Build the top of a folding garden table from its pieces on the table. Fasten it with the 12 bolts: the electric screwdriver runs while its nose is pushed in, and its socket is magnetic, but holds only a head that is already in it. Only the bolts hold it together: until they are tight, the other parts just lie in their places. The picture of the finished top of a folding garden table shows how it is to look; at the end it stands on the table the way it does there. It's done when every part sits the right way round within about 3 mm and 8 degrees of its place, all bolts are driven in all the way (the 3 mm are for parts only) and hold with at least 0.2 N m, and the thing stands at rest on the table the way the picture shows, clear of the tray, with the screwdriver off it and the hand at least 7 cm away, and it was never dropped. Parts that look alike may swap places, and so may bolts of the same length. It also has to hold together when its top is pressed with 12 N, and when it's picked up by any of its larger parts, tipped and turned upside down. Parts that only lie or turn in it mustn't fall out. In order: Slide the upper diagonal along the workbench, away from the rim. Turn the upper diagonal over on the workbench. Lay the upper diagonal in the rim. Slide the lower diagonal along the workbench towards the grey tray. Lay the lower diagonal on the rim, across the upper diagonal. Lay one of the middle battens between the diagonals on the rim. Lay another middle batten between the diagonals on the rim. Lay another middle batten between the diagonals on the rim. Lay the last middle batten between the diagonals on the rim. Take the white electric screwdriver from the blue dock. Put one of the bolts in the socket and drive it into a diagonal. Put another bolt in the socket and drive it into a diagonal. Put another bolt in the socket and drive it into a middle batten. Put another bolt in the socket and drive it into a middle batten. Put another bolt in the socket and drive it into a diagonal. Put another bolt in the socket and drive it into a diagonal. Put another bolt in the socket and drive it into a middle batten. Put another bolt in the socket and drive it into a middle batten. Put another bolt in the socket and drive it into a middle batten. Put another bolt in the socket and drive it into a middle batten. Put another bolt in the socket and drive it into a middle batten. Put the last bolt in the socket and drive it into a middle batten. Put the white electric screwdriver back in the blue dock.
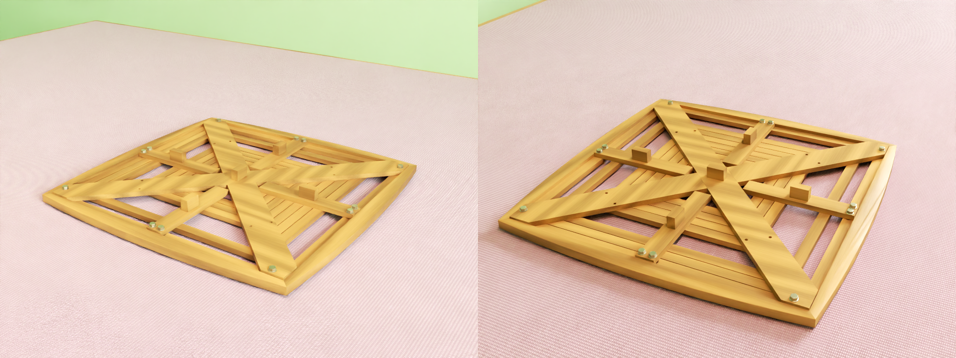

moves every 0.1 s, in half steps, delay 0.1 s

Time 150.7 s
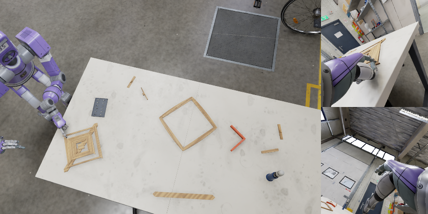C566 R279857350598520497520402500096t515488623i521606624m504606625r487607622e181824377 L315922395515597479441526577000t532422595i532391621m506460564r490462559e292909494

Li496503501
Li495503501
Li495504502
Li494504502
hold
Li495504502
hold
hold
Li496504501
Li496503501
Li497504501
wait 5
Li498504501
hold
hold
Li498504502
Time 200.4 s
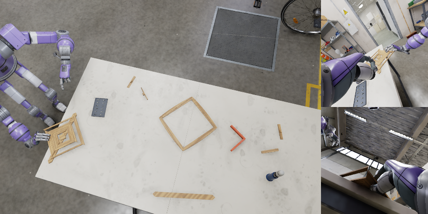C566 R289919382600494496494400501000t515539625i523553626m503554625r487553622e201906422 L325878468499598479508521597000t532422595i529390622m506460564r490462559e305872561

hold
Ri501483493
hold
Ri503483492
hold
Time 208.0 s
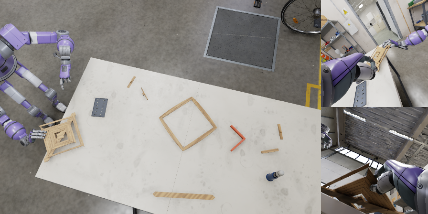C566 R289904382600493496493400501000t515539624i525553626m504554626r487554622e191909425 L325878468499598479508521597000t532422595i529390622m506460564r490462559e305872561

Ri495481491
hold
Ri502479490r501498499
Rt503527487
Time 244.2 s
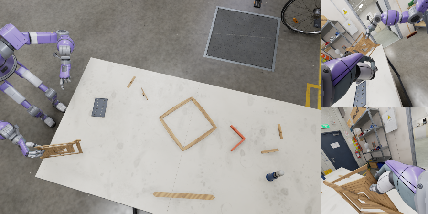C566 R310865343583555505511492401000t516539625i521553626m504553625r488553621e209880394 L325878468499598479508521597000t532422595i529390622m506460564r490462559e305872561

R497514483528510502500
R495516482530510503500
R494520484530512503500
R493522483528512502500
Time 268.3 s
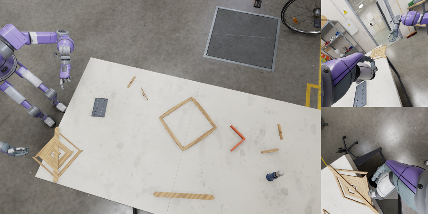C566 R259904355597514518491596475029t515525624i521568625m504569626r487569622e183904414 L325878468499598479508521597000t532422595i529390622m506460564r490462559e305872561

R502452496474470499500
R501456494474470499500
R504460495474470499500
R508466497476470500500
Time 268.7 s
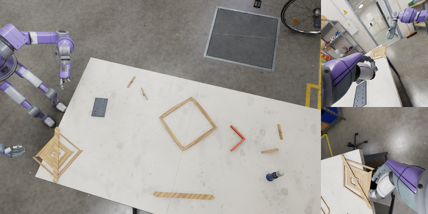C566 R259895354592518534498591458029t515525624i521568625m504569626r487569622e182900408 L325878468499598479508521597000t532422595i529390622m506460564r490462559e305872561

R508472497476472500500
R511476496474470499500
R511482496474470499500
R512486497476472500500
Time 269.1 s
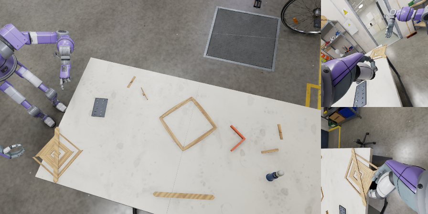C566 R261890354582526551510580441029t515525624i521568625m504569626r487569622e182894401 L325878468499598479508521597000t532422595i529390622m506460564r490462559e305872561

R513488500476472500500
R515490501474470499500
R518490500474470499500
R519492498476472500500
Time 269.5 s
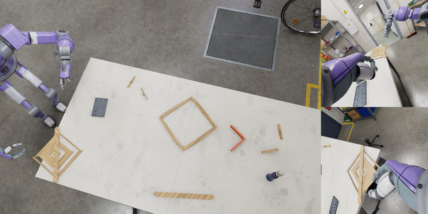C566 R264888355570536561524569431029t515525624i521568625m504569626r487569622e184890396 L325878468499598479508521597000t532422595i529390622m506460564r490462559e305872561

R518492500476472500500
R517494501474472499500
R519494502474470499500
R521496501476472500500
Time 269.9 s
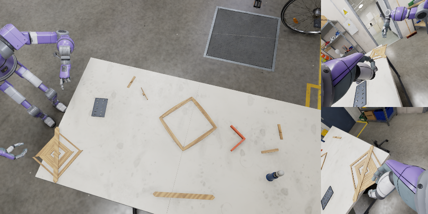C566 R267887355557548567539556427029t515525624i521568625m504569626r487569622e187886393 L325878468499598479508521597000t532422595i529390622m506460564r490462559e305872561

R524498500476470500500
R521500501476472500500
R521500501474472499500
R521502503474472499500
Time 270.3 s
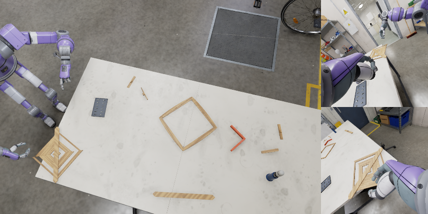C566 R271887356543560568555542428029t515525624i521568625m504569626r487569622e191882390 L325878468499598479508521597000t532422595i529390622m506460564r490462559e305872560

R521502503476472500500
R523502502476470500500
R523506502474470499500
R521508503474470499500
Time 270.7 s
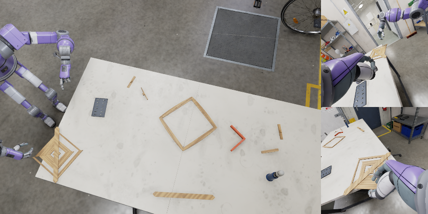C566 R275889356529572564570529435029t515525624i521568625m504569626r487569622e196878389 L325878468499598479508521597000t532422595i529390622m506460564r490462559e305872561

R518508504476472500500
R518508504476472500500
R518510504474472499500
R518510504474472499500
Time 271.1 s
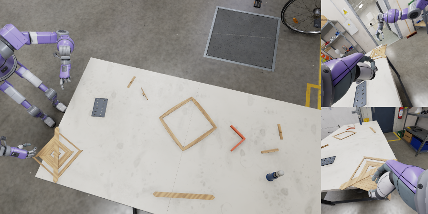C566 R279891356517582554583518447029t515525624i521568625m504569626r487569622e199876388 L325878468499598479508521597000t532422595i529390622m506460564r490462559e305872561

R518512504476472500500
R516514503476470500500
R516514503474470499500
R513514504475472497500
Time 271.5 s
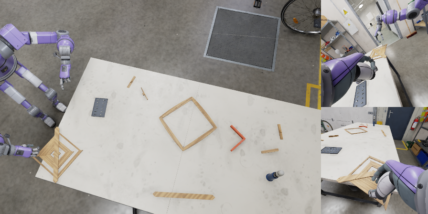C566 R282894357507591541593510463029t515525624i521568625m504569626r487569622e202874388 L325878468499598479508521597000t532422595i529390622m506460564r490462559e305872561

R513516504477472498500
R511518505476470500500
R509518504476472500500
R509520504474472499500
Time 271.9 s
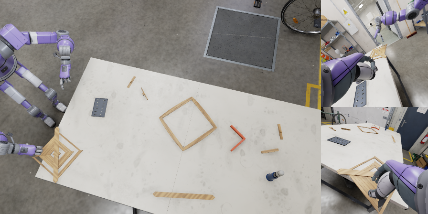C566 R284898357501597525598504482029t515525624i521568625m504569626r487569622e204874388 L325878468499598479508521597000t532422595i529390622m506460564r490462559e305872561

R506520505474472499500
R505518504476472500500
R503518504480476499500
R501516503482480500500
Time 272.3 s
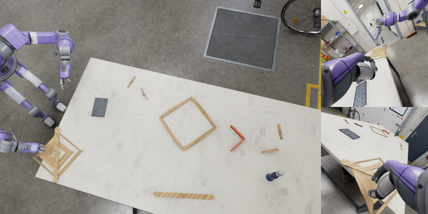C566 R285902357498600508600502501029t515525624i521568625m504569626r487569622e204875389 L325878468499598479508521597000t532422595i529390622m506460564r490462559e305872561

R501514503485484499500
R499510502489488499500
hold
R500500500500498500500
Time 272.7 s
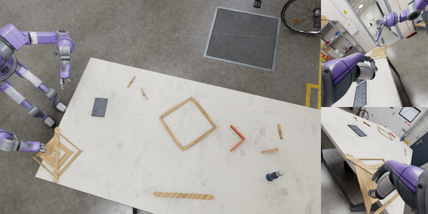C566 R285904357498600499599502510029t515525624i521568625m504569626r487569622e203876389 L325878468499598479508521597000t532422595i529390622m506460564r490462559e305872561

hold
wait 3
Rt500499500i499502501m500499499
Rt500491502i499511503m500491494r500495498
Rt500478502i497524502m501481478r501479485
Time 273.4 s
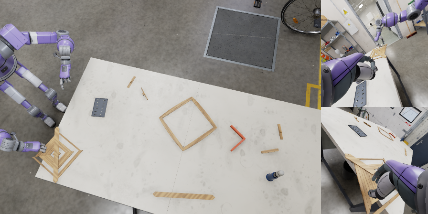C566 R285904357498600500599502510031t515523625i521572627m504566624r488568621e203876389 L325878468499598479508521597000t532422595i529390622m506460564r490462559e305872561

Rt500469500i495529499m502476460r502473467
Rt500471497i495525496m501485459r503477453
Ri498514496m501495473r501492463
Ri499506498r501498481
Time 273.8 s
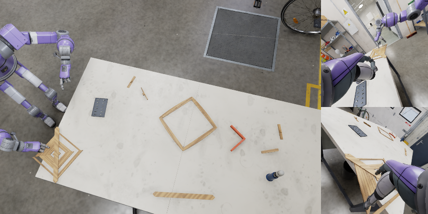C566 R285904357498600500599502510068t515490624i516603625m506543579r490539574e203876389 L325878468499598479508521597000t532422595i529390622m506460564r490462559e305872561

Rm500500496r500499494
Rm500500498r500500496
hold
hold
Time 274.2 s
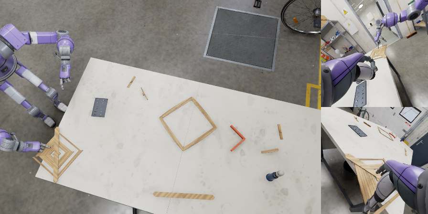C566 R285904357498600500599502510072t515488623i516605624m506544575r490540567e203876389 L325878468499598479508521597000t532422595i529390622m506460564r490462559e305872561

B504501501
B516504504
B532507507
L508506497 B542510509
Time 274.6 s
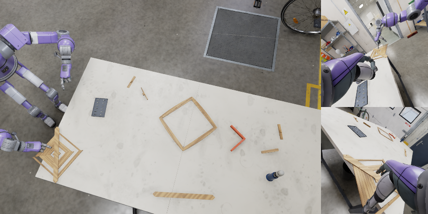C566 R292904356498600500599502511072t515488623i515605624m506544575r490540566e210876387 L330878467499598479507521597000t532422595i529390622m506460564r490462559e310872559

B543510509
B532508507
B515503503
hold
